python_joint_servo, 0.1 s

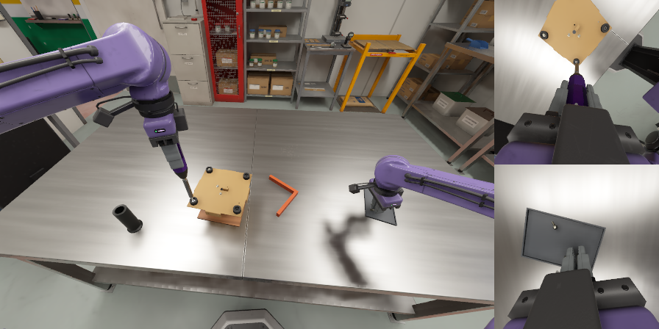R joints 144 70 16 107 -71 -87 145, 451 -485 19, 0 -31 -95, -100 1 -1, 9. L joints 137 39 70 99 -14 -118 19, 454 151 291, 0 0 -100, -97 -25 0, 34. Torso joints 625. Base. Head -3 45. Camera 132 -4 583, 71 -3 -71, -5 -100 0
right.servo_j([2.515, 1.214, 0.280, 1.859, -1.238, -1.520, 2.539])
right.gripper.move(0.009)
left.servo_j([2.383, 0.685, 1.214, 1.725, -0.250, -2.061, 0.335])
left.gripper.move(0.034)
torso.move(0.625)
base.move(0.000, 0.000, 0.000)
head.move(-0.046, 0.786)

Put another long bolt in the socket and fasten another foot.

right.servo_j([2.514, 1.215, 0.279, 1.859, -1.239, -1.519, 2.539])
right.gripper.move(0.010)
left.servo_j([2.377, 0.681, 1.214, 1.723, -0.256, -2.055, 0.332])
left.gripper.move(0.024)
head.move(-0.049, 0.786)
